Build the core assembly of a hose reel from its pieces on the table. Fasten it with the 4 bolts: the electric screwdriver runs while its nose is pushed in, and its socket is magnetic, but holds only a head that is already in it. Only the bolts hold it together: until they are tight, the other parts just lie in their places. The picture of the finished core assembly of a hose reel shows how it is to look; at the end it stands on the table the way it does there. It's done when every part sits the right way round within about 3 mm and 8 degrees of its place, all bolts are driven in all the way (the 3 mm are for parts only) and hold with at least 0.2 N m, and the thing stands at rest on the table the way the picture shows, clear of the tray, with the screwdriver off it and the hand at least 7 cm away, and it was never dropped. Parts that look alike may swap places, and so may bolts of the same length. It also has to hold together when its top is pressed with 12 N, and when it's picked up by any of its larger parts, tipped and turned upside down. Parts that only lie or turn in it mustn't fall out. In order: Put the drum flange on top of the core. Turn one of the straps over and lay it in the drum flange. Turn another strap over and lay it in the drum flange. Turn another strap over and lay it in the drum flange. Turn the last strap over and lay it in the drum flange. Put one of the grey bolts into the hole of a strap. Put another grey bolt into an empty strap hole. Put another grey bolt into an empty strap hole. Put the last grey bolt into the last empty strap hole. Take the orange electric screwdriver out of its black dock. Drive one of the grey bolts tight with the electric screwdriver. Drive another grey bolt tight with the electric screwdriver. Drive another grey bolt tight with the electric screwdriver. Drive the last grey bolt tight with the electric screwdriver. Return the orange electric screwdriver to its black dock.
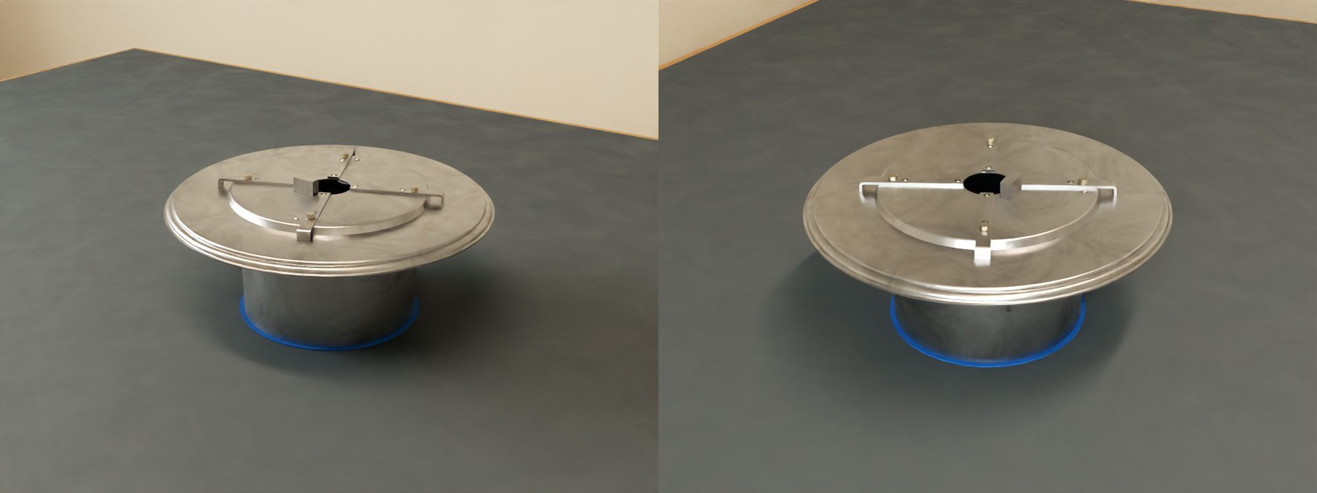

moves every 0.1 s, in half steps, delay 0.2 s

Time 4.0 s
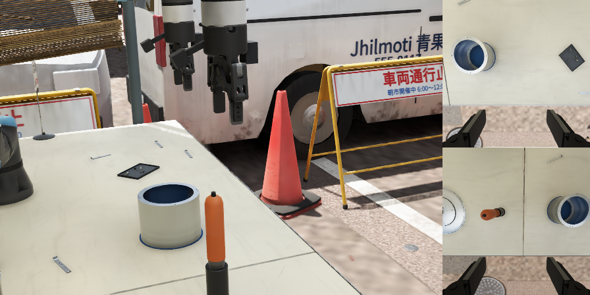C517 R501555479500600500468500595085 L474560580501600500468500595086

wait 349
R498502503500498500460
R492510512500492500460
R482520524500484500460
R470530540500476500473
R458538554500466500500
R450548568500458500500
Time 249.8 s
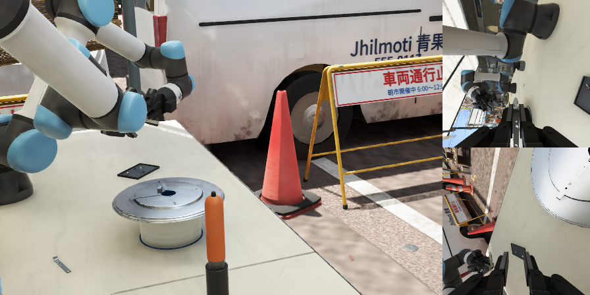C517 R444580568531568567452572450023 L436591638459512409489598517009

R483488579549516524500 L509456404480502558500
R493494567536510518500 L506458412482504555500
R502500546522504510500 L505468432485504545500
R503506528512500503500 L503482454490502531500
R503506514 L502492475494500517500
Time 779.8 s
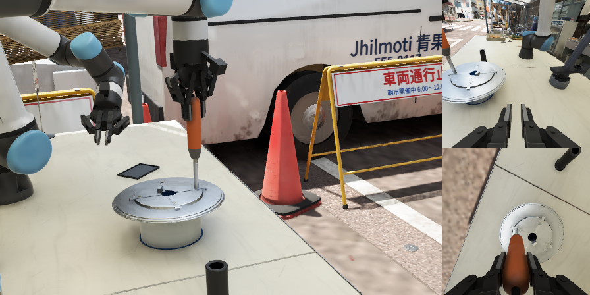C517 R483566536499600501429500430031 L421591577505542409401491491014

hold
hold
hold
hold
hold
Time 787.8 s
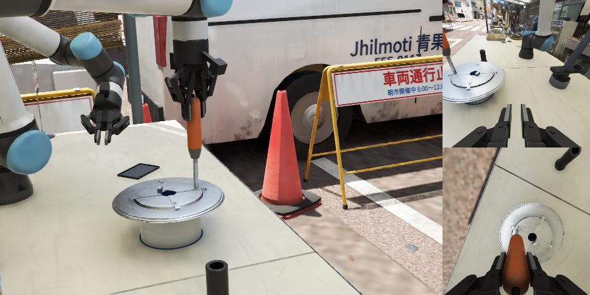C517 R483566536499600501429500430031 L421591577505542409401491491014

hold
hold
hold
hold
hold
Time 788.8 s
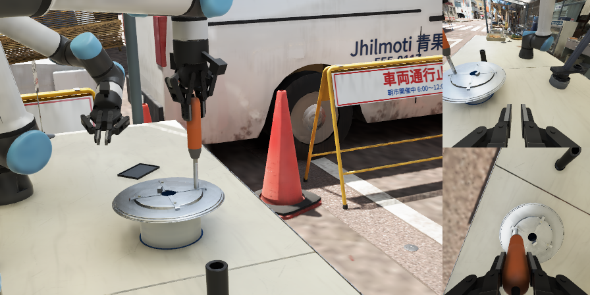C517 R483566536499600501429500430031 L421591577505542409401491491014

hold
hold
hold
hold
hold
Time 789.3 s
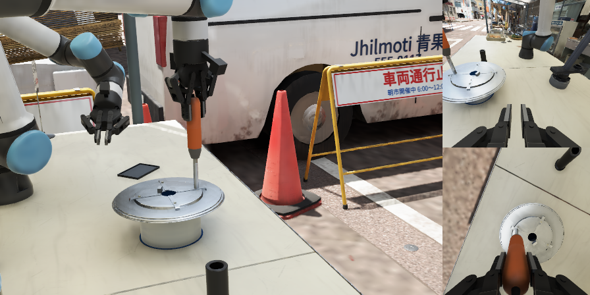C517 R483566536499600501429500430031 L421591577505542409401491491014

hold
hold
hold
hold
hold
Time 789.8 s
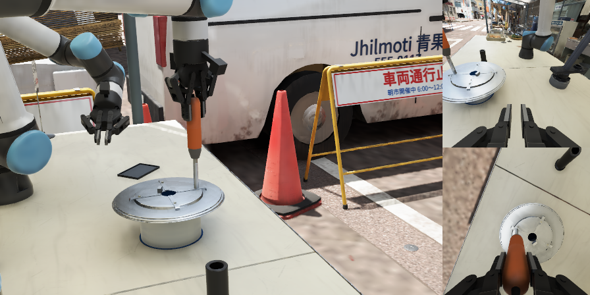C517 R483566536499600501429500430031 L421591577505542409401491491014

hold
hold
hold
hold
hold
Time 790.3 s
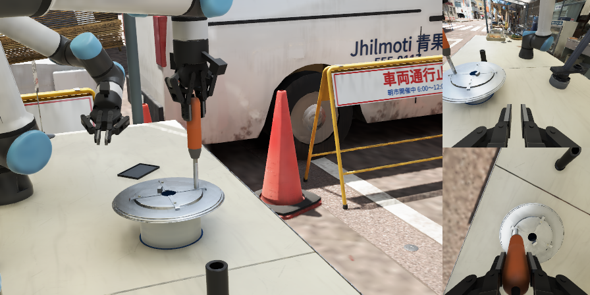C517 R483566536499600501429500430031 L421591577505542409401491491014

hold
hold
hold
hold
hold
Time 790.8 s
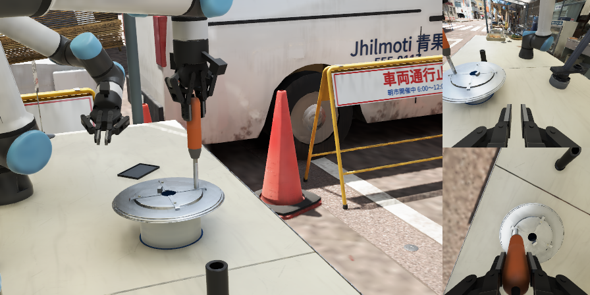C517 R483566536499600501429500430031 L421591577505542409401491491014

hold
hold
hold
hold
hold
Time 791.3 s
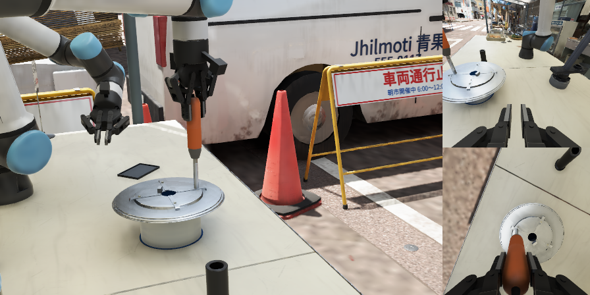C517 R483566536499600501429500430031 L421591577505542409401491491014

hold
hold
hold
hold
hold
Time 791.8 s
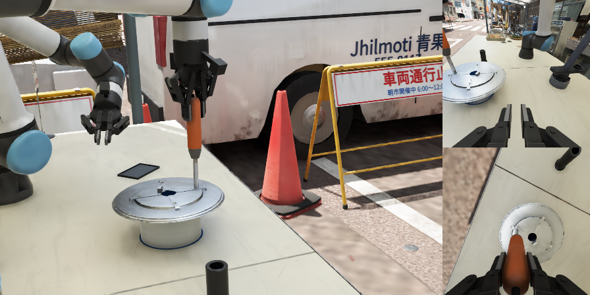C517 R483566536499600501429500430031 L421591577505542409401491491014

hold
hold
hold
hold
hold
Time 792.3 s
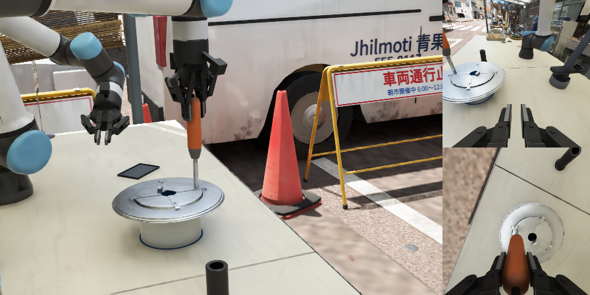C517 R483566536499600501429500430031 L421591577505542409401491491014

hold
hold
hold
hold
hold
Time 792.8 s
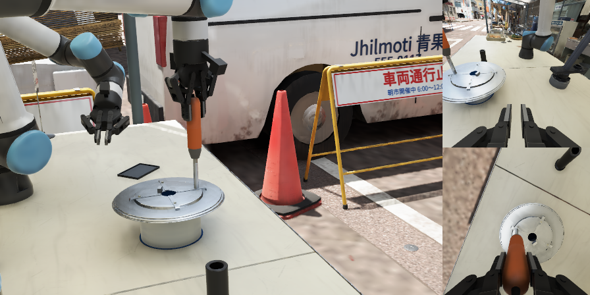C517 R483566536499600501429500430031 L421591577505542409401491491014

hold
hold
hold
hold
hold
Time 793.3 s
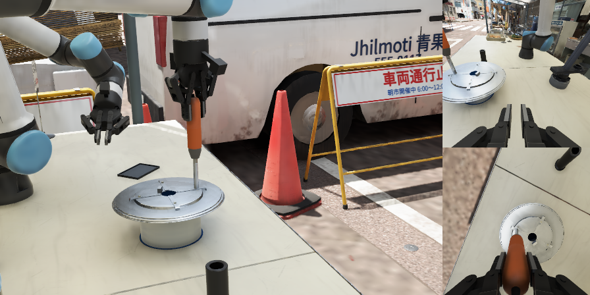C517 R483566536499600501429500430031 L421591577505542409401491491014

hold
R500500500
R500494500
R500484500
R499470497
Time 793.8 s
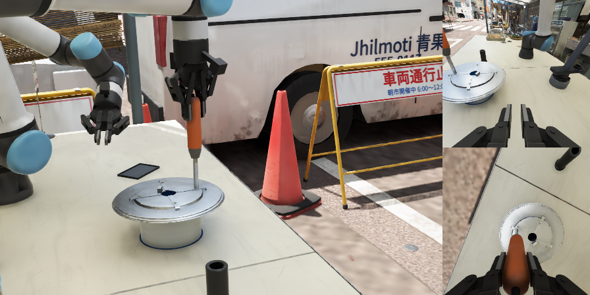C517 R483566536499600501429500430031 L421591577505542409401491491014

R503468481500498500500
R507476459500494500500
R510486435500490500500
R514494414500488500500
R516500404500486500500
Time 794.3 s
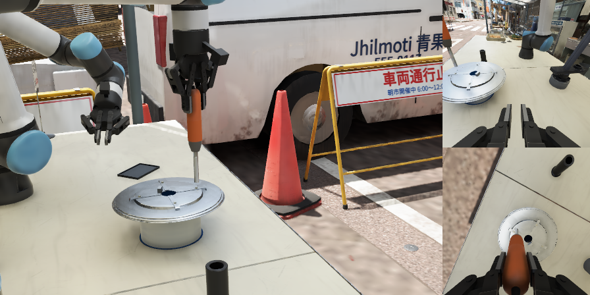C517 R484560529499600501431500428031 L421591577505542409401491491014

R515500398498484499500
R515500398498484499500
R516500394498486499500
R515502391498486499500
R515502391498484499500
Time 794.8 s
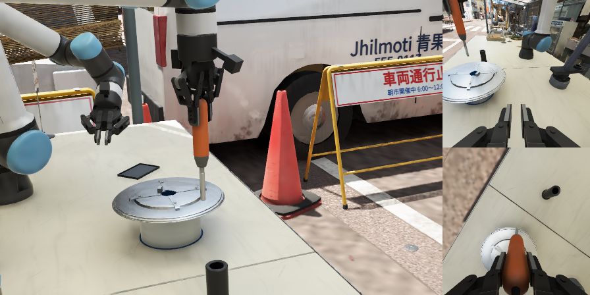C517 R488561502499600501442501418031 L421591577505542409401491490014

R514502393497484501500
R514502395497484501500
R515502398497484498500
R513502402497486498500
R509506418497488501500
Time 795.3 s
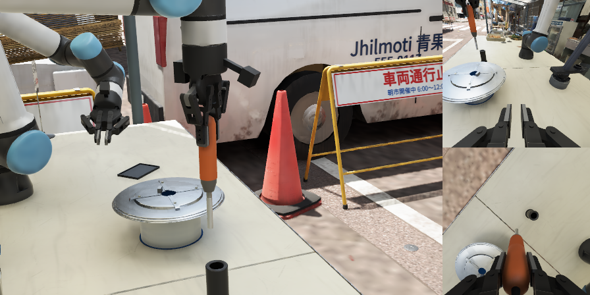C517 R493562472499600501455501411031 L421591577505542409401491490014

R508512439497492501500
R505514463497494501500
R502512482
R500508493
hold
